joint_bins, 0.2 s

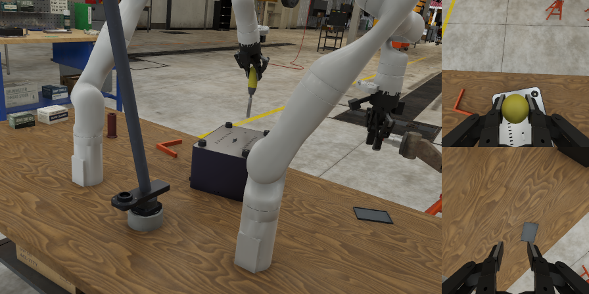R joints -69 26 -68 94 25 77 125, 422 -480 292, 0 0 -100, 79 62 0, 41. L joints 25 25 -31 72 39 72 -62, 553 14 382, 50 4 -87, 5 -100 -2, 34. Camera -730 -706 627, 79 51 -35, 57 -82 10

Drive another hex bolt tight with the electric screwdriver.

128 128 128 128 128 128 128 121 141 143 129 107 132 133 132 1
